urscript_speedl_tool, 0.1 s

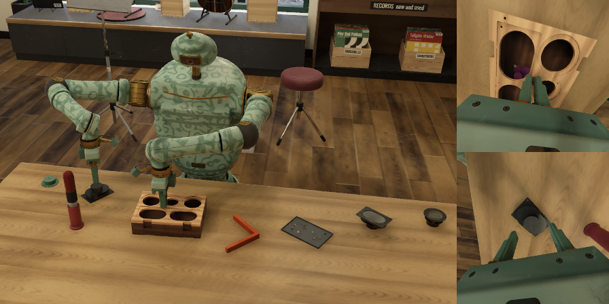R -477 996 1557, 0 100 0, 26 0 -96, 64. L -212 1014 1404, 0 100 0, 8 0 100, 7. Base. Camera 1089, 0 50 87, 100 -1 0

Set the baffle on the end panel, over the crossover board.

speedl(in_tool([0.000, 0.000, 0.000, 0.00, 0.00, 0.00]), a=5) # right
rq_move(106) # right
speedl(in_tool([0.000, 0.000, 0.000, 0.00, 0.00, 0.00]), a=5) # left
rq_move(194) # left
set_base([0.000, 0.000, 0.00])
